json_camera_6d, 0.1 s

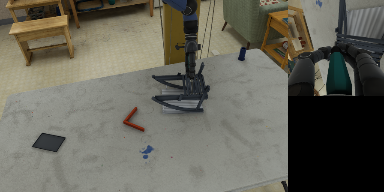R 253 -120 1335, 3 99 12, 8 -13 99, 18, tips 0 -23 176, 15 15 178, -15 19 177. Base. Camera 1038, -7 -75 -66
{"arm": {"position": [0.253, -0.120, 1.335], "rotation": [-0.997, 0.023, 0.079, 0.075, -0.127, 0.989], "gripper": 0.018, "thumb": [0.000, -0.023, 0.176], "index": [0.015, 0.015, 0.178], "middle": [-0.015, 0.019, 0.177]}, "base": [0.000, 0.000, 0.000]}

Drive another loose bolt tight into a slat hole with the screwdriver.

{"arm": {"position": [0.254, -0.124, 1.334], "rotation": [-0.997, 0.025, 0.079, 0.076, -0.128, 0.989], "gripper": 0.003, "thumb": [0.000, -0.003, 0.167], "index": [0.015, 0.001, 0.171], "middle": [-0.015, 0.001, 0.169]}, "base": [0.000, 0.000, 0.000]}
